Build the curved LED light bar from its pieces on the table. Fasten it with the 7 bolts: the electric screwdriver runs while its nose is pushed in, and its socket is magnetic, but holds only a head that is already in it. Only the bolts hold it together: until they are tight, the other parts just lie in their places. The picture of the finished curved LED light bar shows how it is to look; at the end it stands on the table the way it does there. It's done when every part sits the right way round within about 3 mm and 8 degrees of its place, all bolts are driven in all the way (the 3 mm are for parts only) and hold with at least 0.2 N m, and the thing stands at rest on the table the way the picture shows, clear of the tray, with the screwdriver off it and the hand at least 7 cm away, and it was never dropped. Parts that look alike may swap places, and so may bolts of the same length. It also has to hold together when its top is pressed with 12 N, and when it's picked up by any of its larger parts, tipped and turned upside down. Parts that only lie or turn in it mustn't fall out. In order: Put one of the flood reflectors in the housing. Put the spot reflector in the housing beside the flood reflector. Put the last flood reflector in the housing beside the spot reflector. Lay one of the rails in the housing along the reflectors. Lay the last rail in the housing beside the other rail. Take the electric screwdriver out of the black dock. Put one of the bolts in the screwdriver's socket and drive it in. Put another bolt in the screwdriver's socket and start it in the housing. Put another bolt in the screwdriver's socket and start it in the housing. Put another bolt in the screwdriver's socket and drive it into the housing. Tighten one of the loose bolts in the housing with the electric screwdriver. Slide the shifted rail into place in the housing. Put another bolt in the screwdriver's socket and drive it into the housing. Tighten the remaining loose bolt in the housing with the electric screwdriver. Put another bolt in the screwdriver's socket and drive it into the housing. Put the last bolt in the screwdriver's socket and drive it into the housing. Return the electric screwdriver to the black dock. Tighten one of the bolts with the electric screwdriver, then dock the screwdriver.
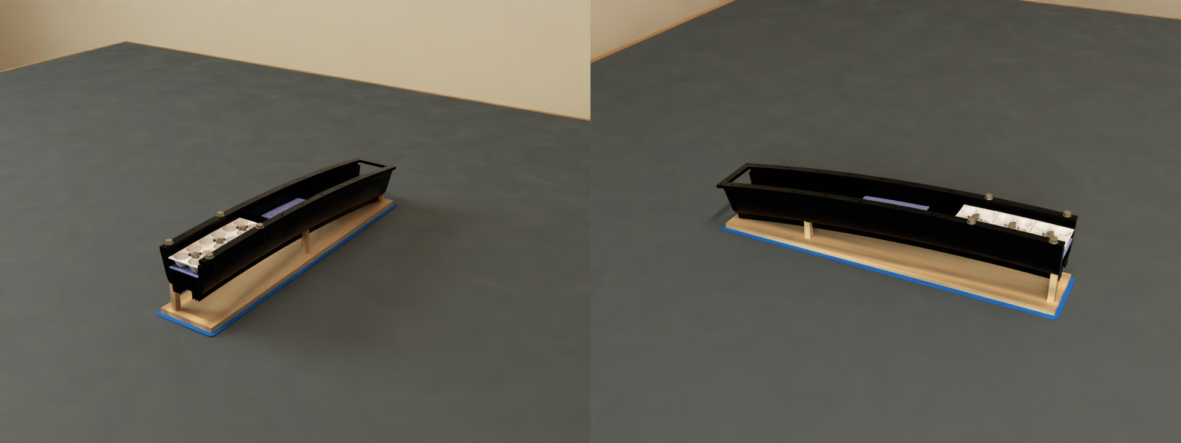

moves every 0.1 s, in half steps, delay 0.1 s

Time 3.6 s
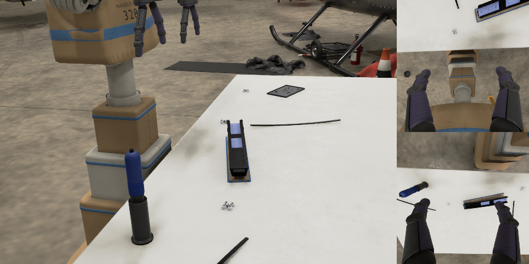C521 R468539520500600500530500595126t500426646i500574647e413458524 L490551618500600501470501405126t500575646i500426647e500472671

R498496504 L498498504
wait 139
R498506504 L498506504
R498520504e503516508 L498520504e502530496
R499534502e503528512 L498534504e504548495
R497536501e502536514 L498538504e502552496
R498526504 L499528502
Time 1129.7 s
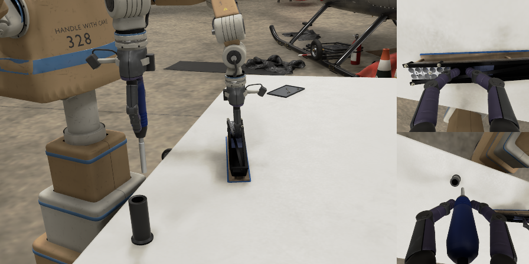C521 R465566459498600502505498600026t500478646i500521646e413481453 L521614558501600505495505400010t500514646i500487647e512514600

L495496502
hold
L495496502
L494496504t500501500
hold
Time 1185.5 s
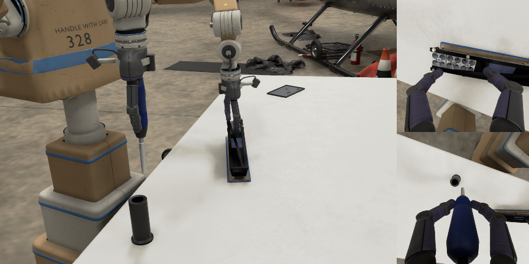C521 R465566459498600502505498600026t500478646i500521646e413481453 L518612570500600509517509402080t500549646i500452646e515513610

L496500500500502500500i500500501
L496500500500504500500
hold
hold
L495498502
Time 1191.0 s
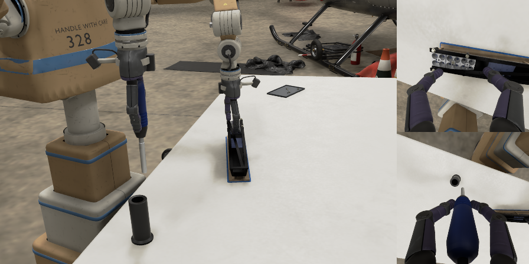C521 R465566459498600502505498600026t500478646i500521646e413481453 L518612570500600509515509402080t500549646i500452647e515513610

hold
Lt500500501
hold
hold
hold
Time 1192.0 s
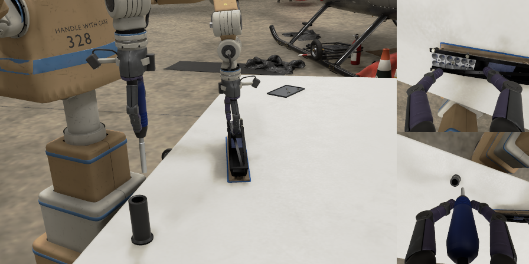C521 R465566459498600502505498600026t500478646i500521646e413481453 L518612570500600509515509402080t500549646i500452646e515513610

hold
hold
hold
hold
hold
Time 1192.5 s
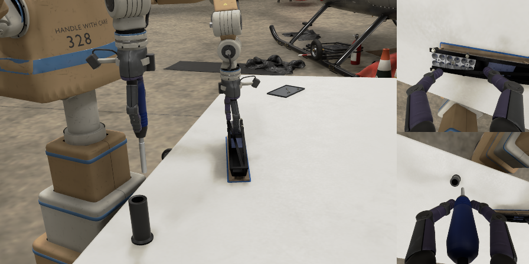C521 R465566459498600502505498600026t500478646i500521646e413481453 L518612570500600509515509401080t500549646i500452646e515513610

Li500500501
hold
hold
hold
Lt500499501
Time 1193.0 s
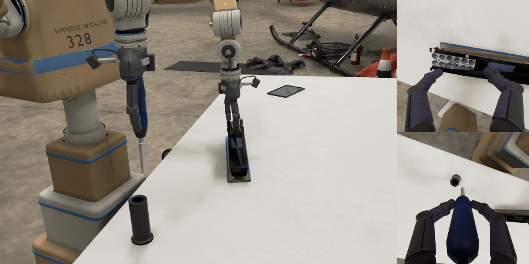C521 R465566459498600502505498600026t500478646i500521646e413481453 L518612570500600509515509402080t500549646i500452647e515513610

hold
hold
hold
hold
hold
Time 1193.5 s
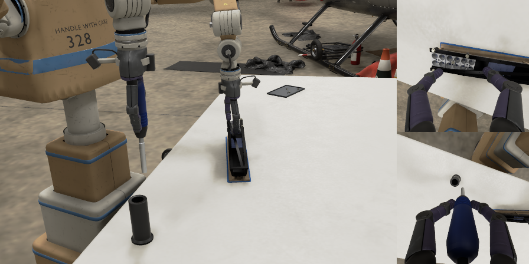C521 R465566459498600502505498600026t500478646i500521646e413481453 L518612570500600509515509402080t500548647i500452647e515513610

hold
Lt500499499i500500499
hold
hold
hold
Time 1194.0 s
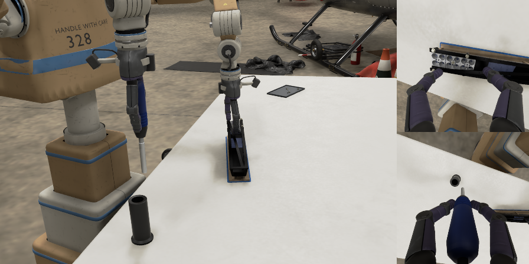C521 R465566459498600502505498600026t500478646i500521646e413481453 L518612570500600509515509402080t500548646i500452646e515513610

Li500501500
hold
hold
Li500501501
Lt500500501
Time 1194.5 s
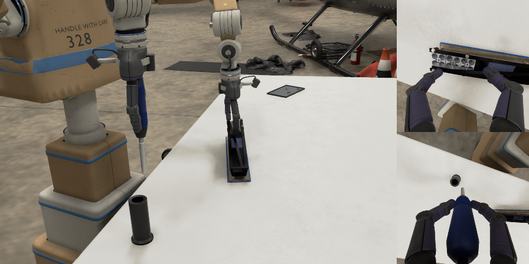C521 R465566459498600502505498600026t500478646i500521646e413481453 L518612570500600509515509401080t500548646i500452646e515513610

hold
hold
hold
hold
hold
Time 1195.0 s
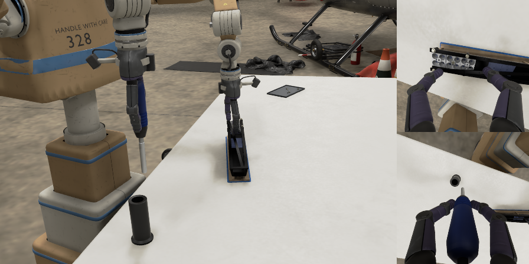C521 R465566459498600502505498600026t500478646i500521646e413481453 L518612570500600509515509402079t500548647i500452647e515513610

hold
Lt500500499
hold
hold
hold
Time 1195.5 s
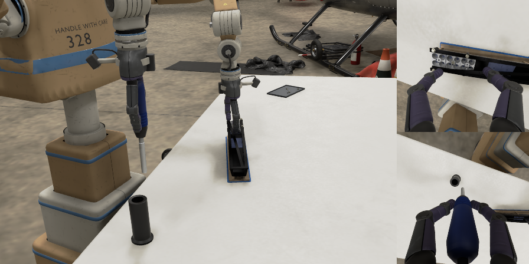C521 R465566459498600502505498600026t500478646i500521646e413481453 L518612570500600509515509402079t500548646i500452647e515513610

hold
hold
hold
hold
Lt500500501
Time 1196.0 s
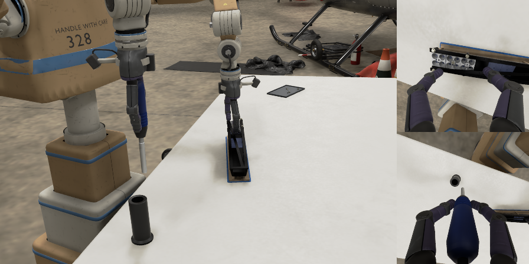C521 R465566459498600502505498600026t500478646i500521646e413481453 L518612570500600509515509402080t500548646i500452647e515513610

hold
hold
hold
hold
hold
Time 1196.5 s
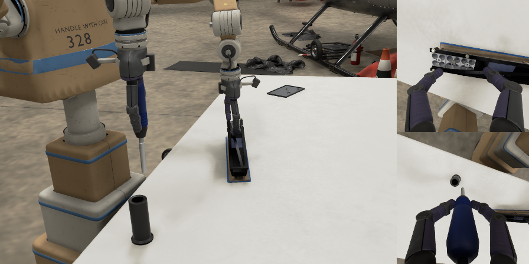C521 R465566459498600502505498600026t500478646i500521646e413481453 L518612570500600509515509402079t500548646i500452647e515513610

hold
hold
Lt500500499i500500499
hold
hold
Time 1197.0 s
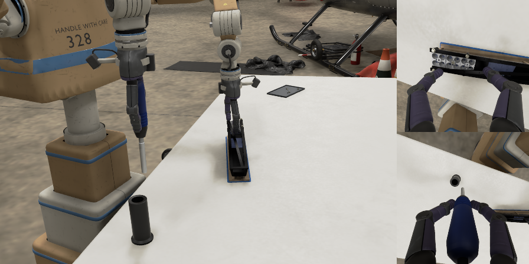C521 R465566459498600502505498600026t500478646i500521646e413481453 L518612570500600509515509402080t500548646i500452647e515513610

hold
hold
Li500500501
hold
Lt500499501
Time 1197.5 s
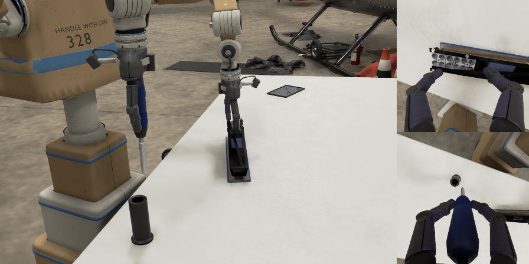C521 R465566459498600502505498600026t500478646i500521646e413481453 L518612570500600509515509401080t500548645i500452646e515513610

hold
hold
hold
hold
hold
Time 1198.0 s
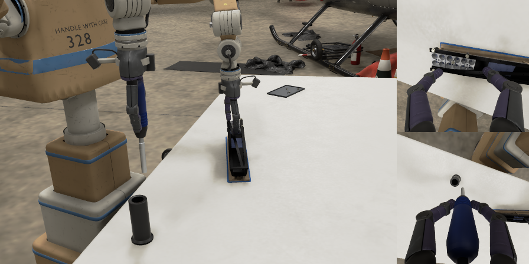C521 R465566459498600502505498600026t500478646i500521646e413481453 L518612570500600509515509401080t500548646i500452647e515513610

hold
hold
L498496504
L499494502500496500500t500500499
L501494503500494500500
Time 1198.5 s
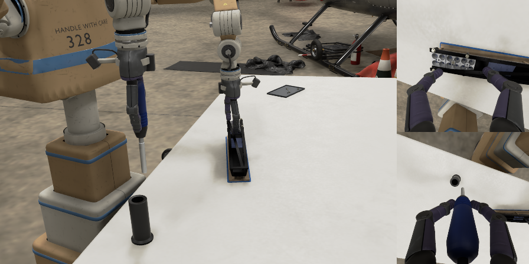C521 R465566459498600502505498600026t500478646i500521646e413481453 L518612570500600509515509402079t500548646i500452647e515513610

L502494501499494502500
L502494501502496505500t500501500
L502496501503496508500
L499498502502498510500
L499498502502498510500
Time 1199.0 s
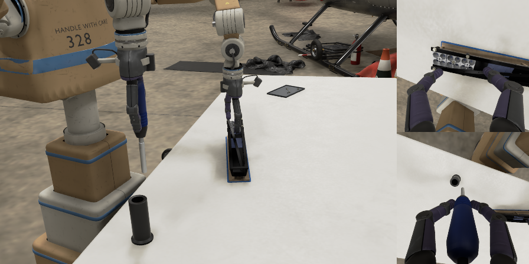C521 R465566459498600502505498600026t500478646i500521646e413481453 L519611570497599510519510402080t500549646i500452647e515513609

L499498502504498511500
L499498502505496509500
L499496502503498508500
L499496502501498507500
L499498502502498505500
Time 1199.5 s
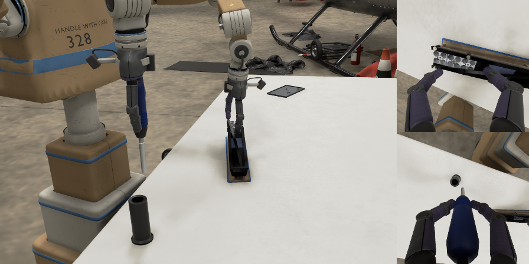C521 R465566459498600502505498600026t500478646i500521646e413481453 L519611570488598513520515403080t500549646i500452647e514514607

hold
hold
L498496504500500500500
hold
hold
hold
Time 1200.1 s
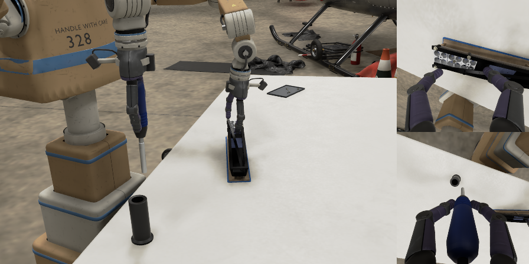C521 R465566459498600502505498600026t500478646i500521646e413481453 L519611570485598513521516404080t500549646i500452647e514515606

L497498501
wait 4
L498498504502500501500
L498500504
hold
L497500501
L497500501
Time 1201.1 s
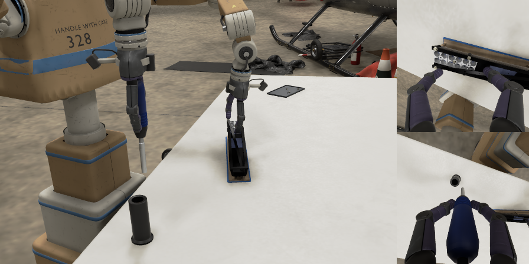C521 R465566459498600502505498600026t500478646i500521646e413481453 L519611570485598514520517404080t500549646i500452647e514515605

hold
L497500503
hold
hold
L498500504
hold
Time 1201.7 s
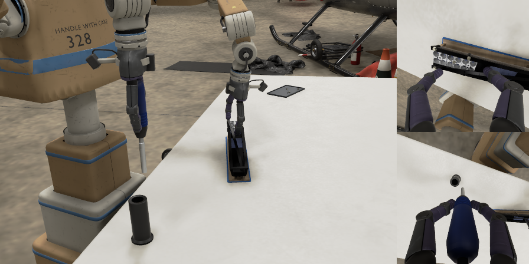C521 R465566459498600502505498600026t500478646i500521646e413481453 L519612570485598514520517404080t500549646i500452647e513515605

L499500502
hold
hold
L497498501
L497500503
hold
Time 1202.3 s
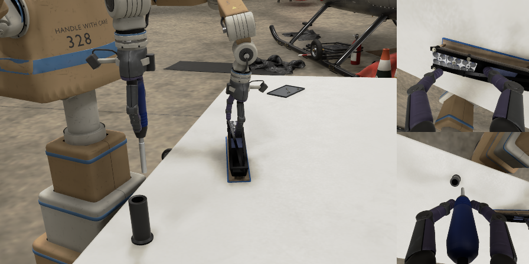C521 R465566459498600502505498600026t500478646i500521646e413481453 L519612570485598514520517404080t500549646i500452647e513516604

L498500504498500499500
hold
L497498503498500499500
L497498503496500500500
hold
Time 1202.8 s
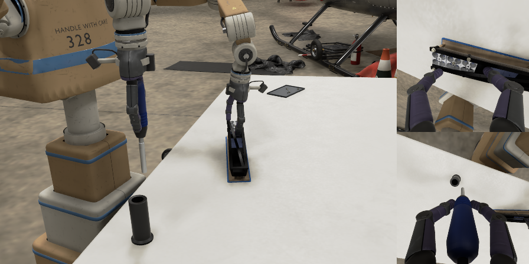C521 R465566459498600502505498600026t500478646i500521646e413481453 L519613570485598513520516403080t500549646i500452647e514516606

L499500502
L497498501500500500500
hold
hold
Li500501500
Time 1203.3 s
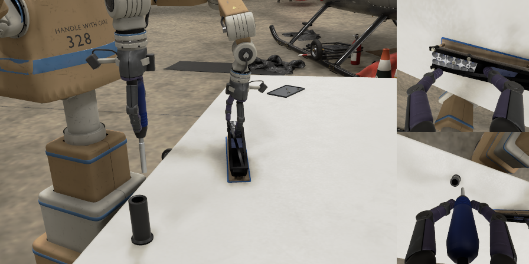C521 R465566459498600502505498600026t500478646i500521646e413481453 L519613570484598513520516403081t500549646i500451647e514516606

hold
hold
hold
hold
Li500501500
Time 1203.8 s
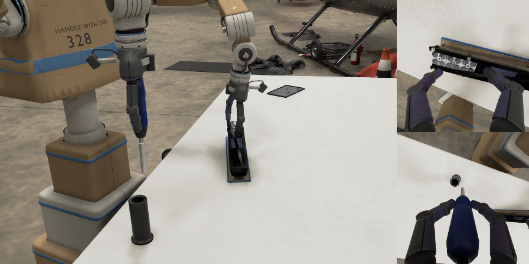C521 R465566459498600502505498600026t500478646i500521646e413481453 L519613570484598512520516403080t500549646i500452647e514516606

hold
hold
hold
Li500501500
hold
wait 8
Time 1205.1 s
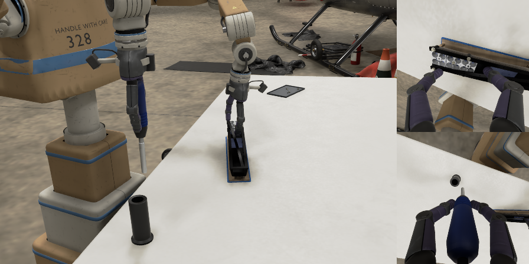C521 R465566459498600502505498600026t500478646i500521646e413481453 L519613570484598512520516403080t500549646i500452646e514516606

hold
hold
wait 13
Li500501501
hold
hold
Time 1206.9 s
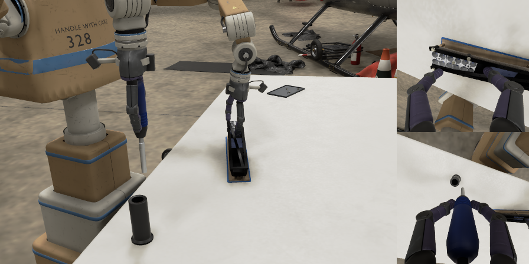C521 R465566459498600502505498600026t500478646i500521646e413481453 L519613570484598512521516403080t500549646i500452647e514516606

hold
hold
hold
hold
Li500500499
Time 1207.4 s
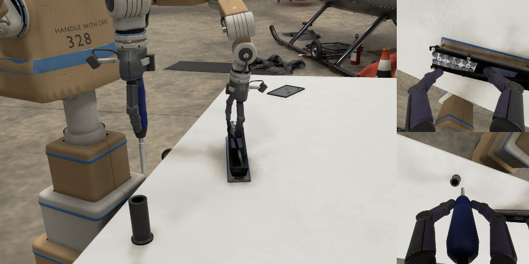C521 R465566459498600502505498600026t500478646i500521646e413481453 L519613570484598513520516403080t500549646i500452647e514516606

hold
hold
hold
hold
hold
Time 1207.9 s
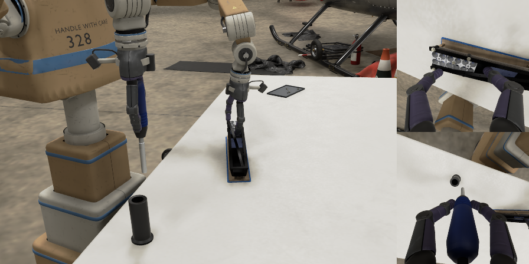C521 R465566459498600502505498600026t500478646i500521646e413481453 L519613570484598512520516403080t500549646i500452646e514516606

hold
hold
hold
Li500500501
hold
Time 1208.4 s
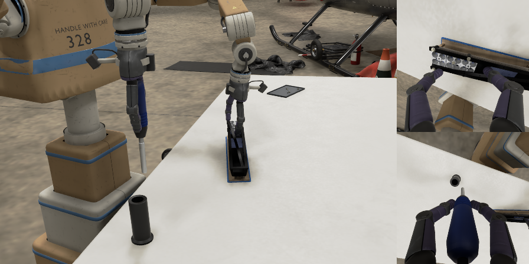C521 R465566459498600502505498600026t500478646i500521646e413481453 L519613570485598512520515403080t500549646i500452646e514516606

hold
hold
hold
hold
hold
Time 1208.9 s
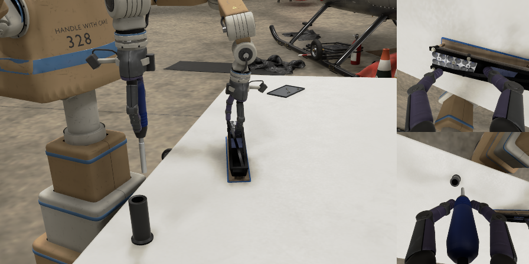C521 R465566459498600502505498600026t500478646i500521646e413481453 L519613570484598513520516403080t500549646i500452647e514516606

hold
Li500501500
hold
hold
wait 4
Li500501499
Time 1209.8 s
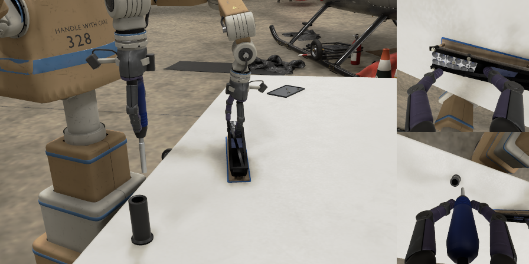C521 R465566459498600502505498600026t500478646i500521646e413481453 L519613570484598513520516403080t500549646i500452647e514516606

hold
hold
hold
hold
hold
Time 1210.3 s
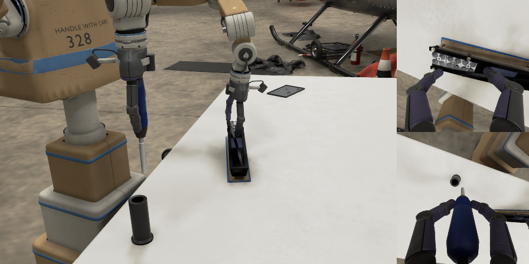C521 R465566459498600502505498600026t500478646i500521646e413481453 L519613570484598512520515403079t500549646i500453646e514516606

Li500499501
hold
hold
hold
hold
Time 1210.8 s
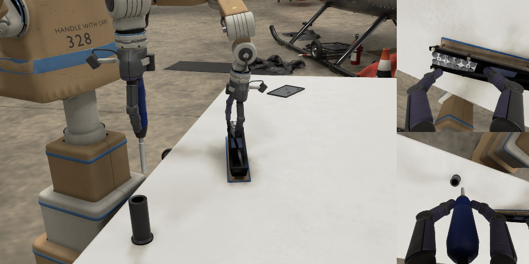C521 R465566459498600502505498600026t500478646i500521646e413481453 L519613570484598512520516403080t500549646i500452647e514516606

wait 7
Li500501500
hold
hold
hold
hold
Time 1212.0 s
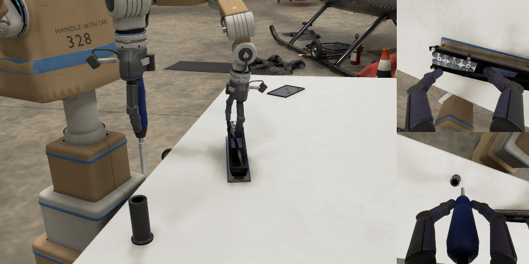C521 R465566459498600502505498600026t500478646i500521646e413481453 L519613570484598512520516403080t500549646i500452647e514516606

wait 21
L499498502
L499498502501502498500
hold
L497500503
hold
hold
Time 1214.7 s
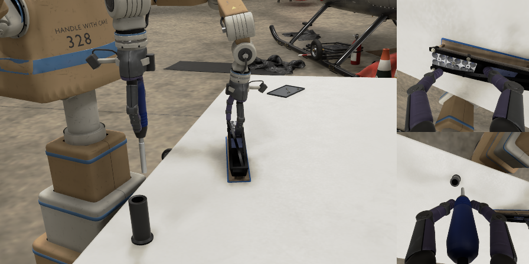C521 R465566459498600502505498600026t500478646i500521646e413481453 L519613570485598513520516403080t500549646i500452647e514516606

hold
hold
hold
hold
hold
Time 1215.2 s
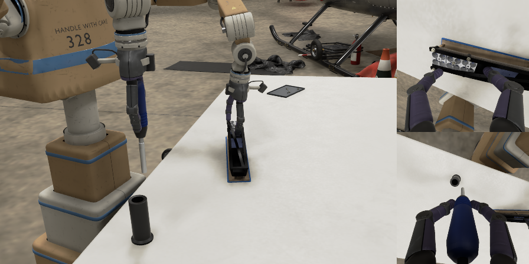C521 R465566459498600502505498600026t500478646i500521646e413481453 L519613570485598513520516403080t500549646i500452647e514516605

hold
hold
hold
hold
hold
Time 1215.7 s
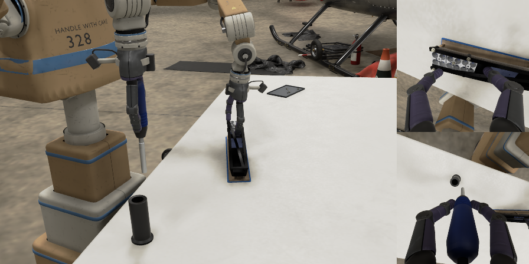C521 R465566459498600502505498600026t500478646i500521646e413481453 L519613570485598513520516403080t500549646i500452647e514516605

L499498502497500501500
hold
hold
L497500503498502499500
hold
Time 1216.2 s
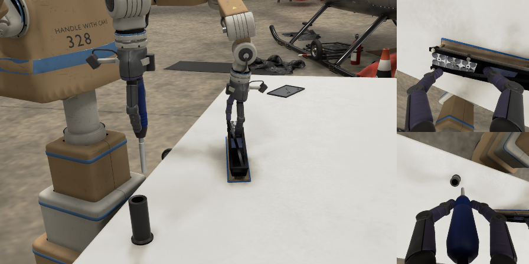C521 R465566459498600502505498600026t500478646i500521646e413481453 L519613570485598513520516403080t500549646i500452647e514516606

L497498503498502499500
L497500503498502499500
hold
L497498503497502501500
L495498502497504501500
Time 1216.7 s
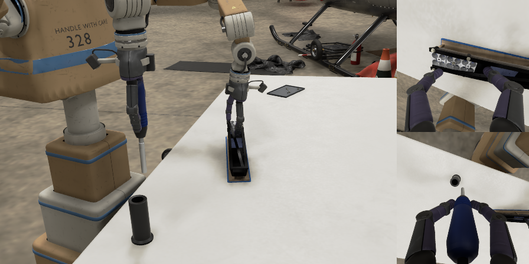C521 R465566459498600502505498600026t500478646i500521646e413481453 L519613570486598513518515403080t500549646i500452646e514516606

hold
L495498502498502499500t500499501
hold
L495498502497502501500
L495500502497504501500
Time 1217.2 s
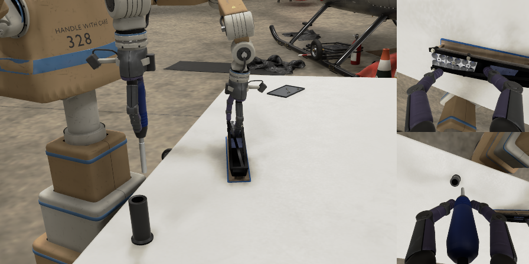C521 R465566459498600502505498600026t500478646i500521646e413481453 L519613570486598512517514402080t500549646i500452646e514515607

Lt500499500
L493500501498504499500
L497498503500502500500
hold
hold
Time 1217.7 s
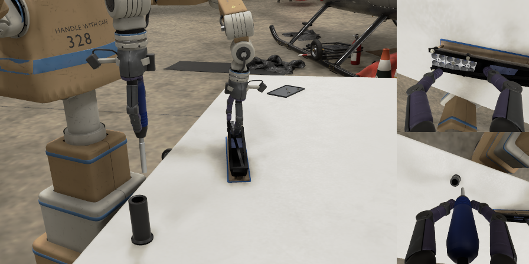C521 R465566459498600502505498600026t500478646i500521646e413481453 L519613570486598511516514402080t500549647i500452646e514515607

Lt500499499
hold
hold
hold
hold
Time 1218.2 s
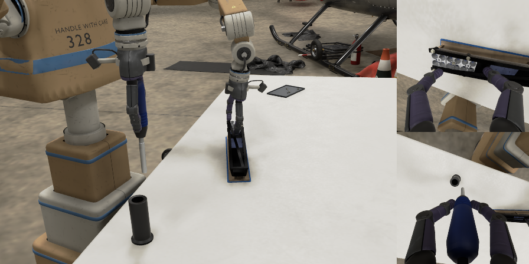C521 R465566459498600502505498600026t500478646i500521646e413481453 L519613570486598512516514402080t500548646i500452647e514515607

hold
Li500500501
L497498501498500499500t500500501
hold
Lt500501500
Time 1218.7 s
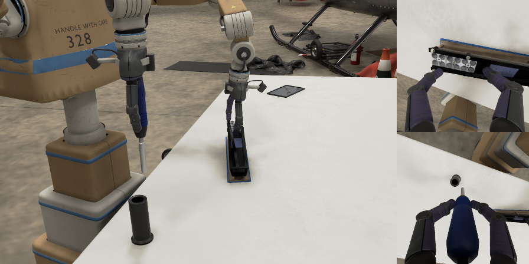C521 R465566459498600502505498600026t500478646i500521646e413481453 L519612570486598512515514402079t500548646i500452647e514515607

Li500501500
hold
hold
hold
hold
